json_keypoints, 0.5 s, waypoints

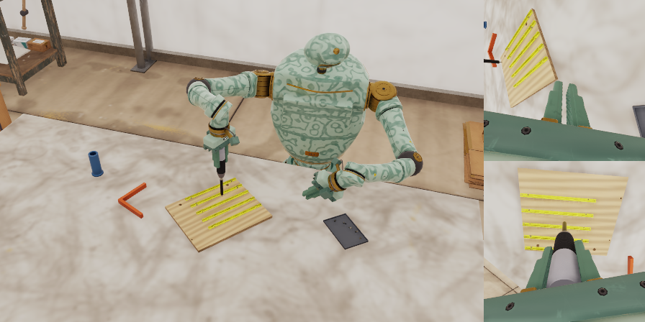R 599 -288 243, 0 1 -100, 89 -46 -1, 30. L 558 14 113, -16 -69 -70, -4 71 -70, 8. Base. Camera 1832 58 1240, -77 -17 -61, -22 98 0
{"right": {"points": [599.4, -289.3, 362.9, 576.4, -276.8, 243.1, 621.3, -299.8, 242.7]}, "left": {"points": [578.0, 97.7, 197.5, 557.8, 24.3, 103.7, 559.0, 4.4, 123.1]}, "base": [0.0, 0.0, 0.000]}

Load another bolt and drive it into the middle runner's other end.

{"right": {"points": [624.9, -356.7, 320.7, 606.5, -346.9, 200.8, 642.8, -365.5, 200.6]}, "left": {"points": [584.9, 146.5, 196.0, 577.5, 92.2, 88.3, 555.4, 78.3, 100.7]}, "base": [0.1, 0.0, 0.000]}
